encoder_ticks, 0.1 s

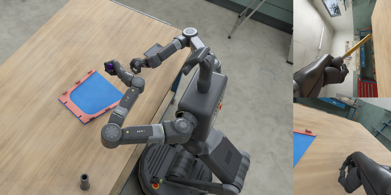R joints 80 52 -86 124 34 -86 113, 500 -192 31, 15 22 -96, 83 -56 0, 0, tips 18 41 104, 19 54 106, 7 45 63, -10 43 56, -22 42 51. L joints 97 38 -83 128 4 -80 32, 565 86 298, 87 33 -36, -48 73 -49, 0, tips 36 -63 103, 20 -35 71, 5 -34 71, -9 -30 67, -21 -29 65. Torso joints 191. Base. Camera 1 1078 1631, 17 -57 -80, -89 -43 12
2957,2635,1072,3454,2437,1067,3338,0,18,41,104,19,54,106,7,45,63,-10,43,56,-22,42,51,3154,2478,1109,3502,2089,1139,2407,0,36,-63,103,20,-35,71,5,-34,71,-9,-30,67,-21,-29,65,191,0,0,2048

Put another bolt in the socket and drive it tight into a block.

2965,2677,1115,3446,2529,1206,3251,0,21,55,96,22,41,98,7,44,63,-10,43,55,-21,41,51,3154,2478,1110,3501,2093,1140,2407,0,34,-65,102,21,-44,58,5,-44,59,-10,-41,53,-21,-40,47,191,0,0,2048
